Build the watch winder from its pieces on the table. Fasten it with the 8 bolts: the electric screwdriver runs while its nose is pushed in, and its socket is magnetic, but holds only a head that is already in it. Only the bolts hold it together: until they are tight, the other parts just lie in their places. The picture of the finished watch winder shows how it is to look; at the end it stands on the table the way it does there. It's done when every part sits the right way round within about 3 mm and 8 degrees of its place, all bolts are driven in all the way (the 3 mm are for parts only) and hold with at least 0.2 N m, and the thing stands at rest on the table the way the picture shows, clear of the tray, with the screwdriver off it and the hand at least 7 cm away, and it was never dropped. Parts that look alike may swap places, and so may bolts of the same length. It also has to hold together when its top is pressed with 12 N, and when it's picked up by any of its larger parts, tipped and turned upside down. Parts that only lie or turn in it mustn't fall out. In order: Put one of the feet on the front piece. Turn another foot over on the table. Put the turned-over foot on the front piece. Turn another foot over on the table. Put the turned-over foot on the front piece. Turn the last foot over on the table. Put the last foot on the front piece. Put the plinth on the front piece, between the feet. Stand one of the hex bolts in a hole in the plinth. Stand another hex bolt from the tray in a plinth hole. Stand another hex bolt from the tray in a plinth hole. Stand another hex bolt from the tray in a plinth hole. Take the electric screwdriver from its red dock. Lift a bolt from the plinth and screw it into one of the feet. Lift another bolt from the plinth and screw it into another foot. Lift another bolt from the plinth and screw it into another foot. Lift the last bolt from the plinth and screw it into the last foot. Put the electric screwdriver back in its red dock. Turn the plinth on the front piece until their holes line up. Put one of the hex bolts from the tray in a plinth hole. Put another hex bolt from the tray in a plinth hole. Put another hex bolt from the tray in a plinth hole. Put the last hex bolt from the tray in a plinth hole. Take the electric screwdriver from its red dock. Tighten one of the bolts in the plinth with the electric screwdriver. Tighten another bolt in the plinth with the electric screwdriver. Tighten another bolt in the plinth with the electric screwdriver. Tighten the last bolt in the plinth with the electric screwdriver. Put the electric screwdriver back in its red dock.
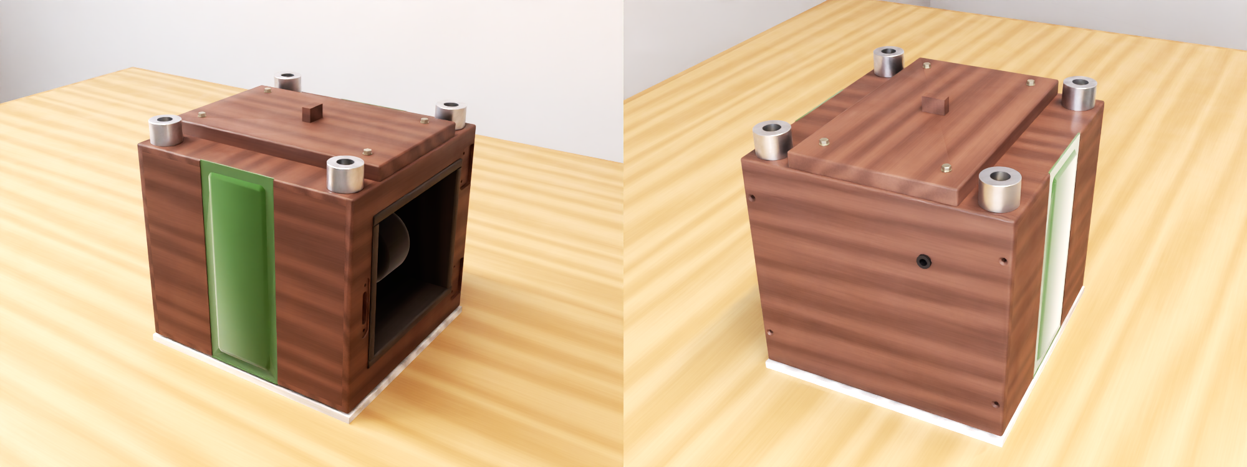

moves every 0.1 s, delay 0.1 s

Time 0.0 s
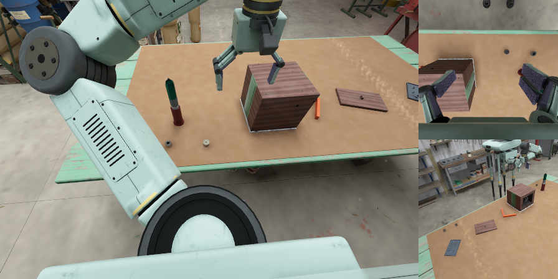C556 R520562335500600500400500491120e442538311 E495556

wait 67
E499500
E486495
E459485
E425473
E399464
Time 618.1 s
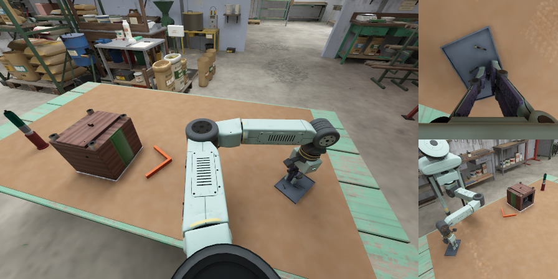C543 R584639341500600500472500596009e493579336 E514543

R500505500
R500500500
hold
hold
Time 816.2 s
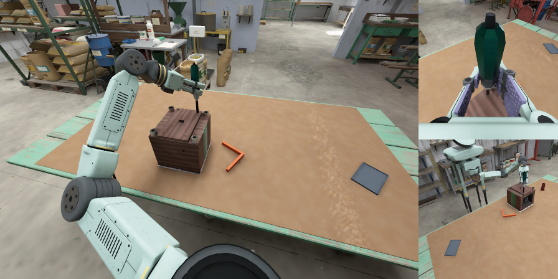C543 R486568399570550551559499419029e428590296 E514543

R500507501
hold
hold
R501506501
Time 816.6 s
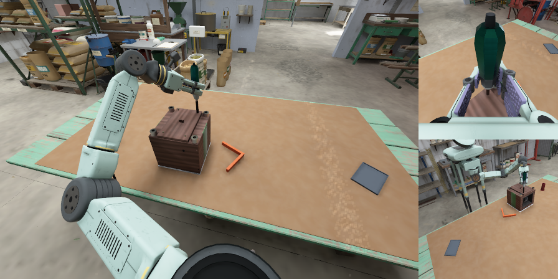C543 R486568399570550551559499419029e428591296 E514543

hold
R501507501
hold
R501506501
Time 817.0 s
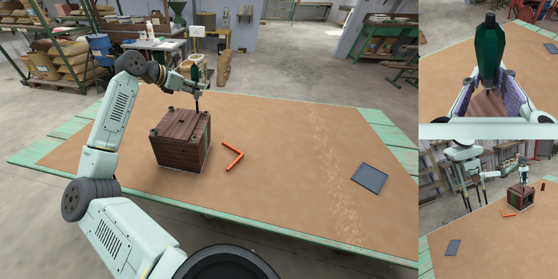C543 R486568399570550551560499420029e428591296 E514543

hold
hold
R500507501
hold
hold
R501507501
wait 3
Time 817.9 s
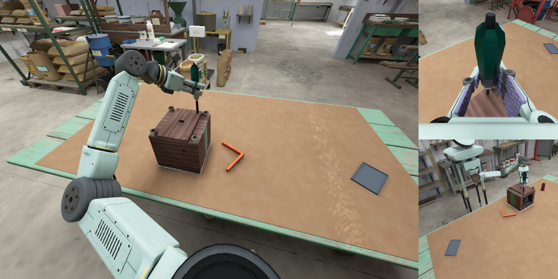C543 R486568399570550551559500419029e428591296 E514543

hold
Re496492495
R501504501
R501498501
R501489501
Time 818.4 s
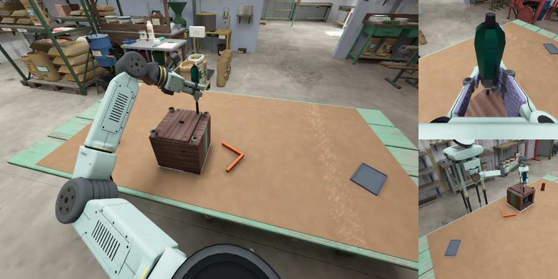C543 R486569399570550551559499419029e427589295 E514543

R499479501
R490473503
R475479508
R466488513
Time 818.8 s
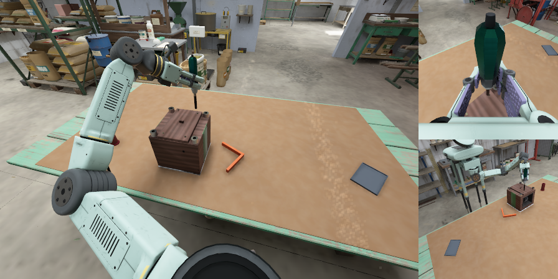C543 R483561400570551550559499419029e427583297 E514543

R465496513
R470499511
R478500507
R487500504
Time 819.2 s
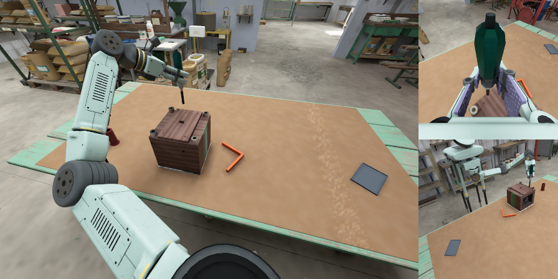C543 R469559405570551550558499419029e429579299 E514543

R492500502
R496499501
hold
hold
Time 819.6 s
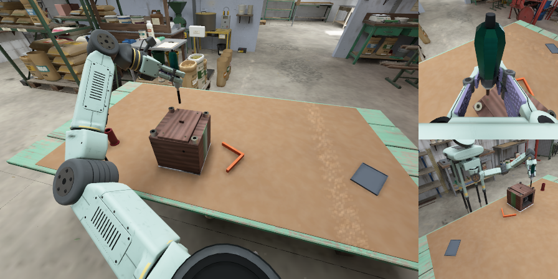C543 R466560406570551550559499419029e429578299 E514543

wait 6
R500500499
R499502498
R498504497
R497505497
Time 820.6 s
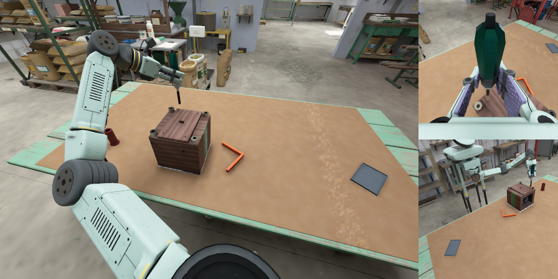C543 R466560405570551550559499419029e429578299 E514543

R496506497
R496507497
R496507497
R498506498
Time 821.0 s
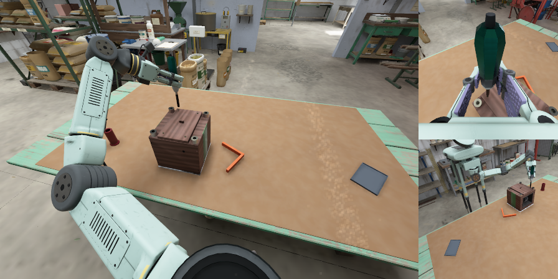C543 R465563404570551550559499419029e428580298 E514543

R499505499
R500505499
R500504499
R500503500
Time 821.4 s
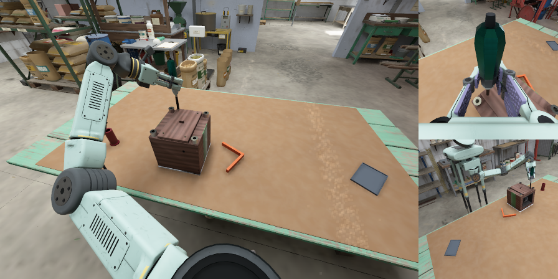C543 R464566404570551550559499419029e427582297 E514543

hold
R500501500
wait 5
R500502500
R500503500
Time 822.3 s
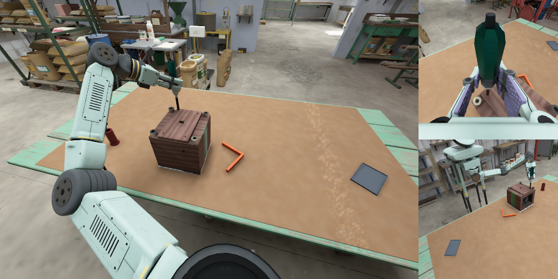C543 R464566404570551550559499419029e427583296 E514543

R500505500
R500506501499500500500
hold
hold
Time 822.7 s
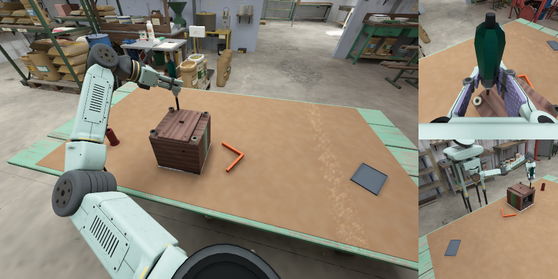C543 R464567404570550551559499419029e427584296 E514543

R501504500
hold
R500501500
R500499500
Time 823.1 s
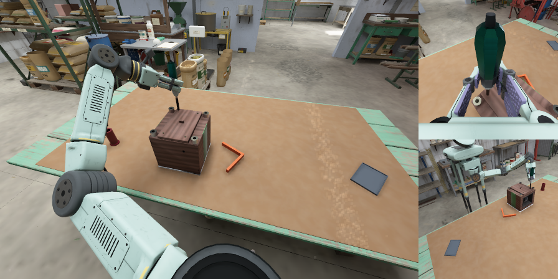C543 R464567404570550551559499419029e427584296 E514543

hold
hold
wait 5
R500503500
R500504500
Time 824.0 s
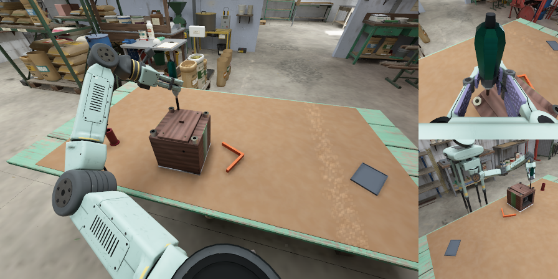C543 R464567404570550550559499419029e427584296 E514543

R500505500
hold
R500505500
R500505500
